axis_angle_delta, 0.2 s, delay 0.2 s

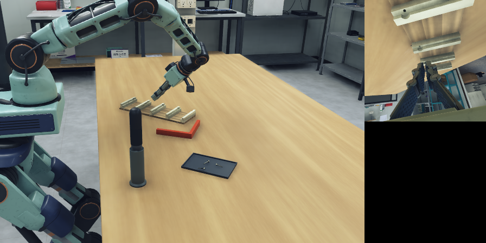R 456 283 821, -49 49 -72, -67 -74 -5, 6. Base. Camera 230 -1149 1330, 21 89 -40, 97 -22 2

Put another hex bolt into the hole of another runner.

position: 0.1 0.0 -0.4; rotation: 0.12 -0.70 -0.71 0.4; gripper: 0.6
base: 0.0 0.0 0.0
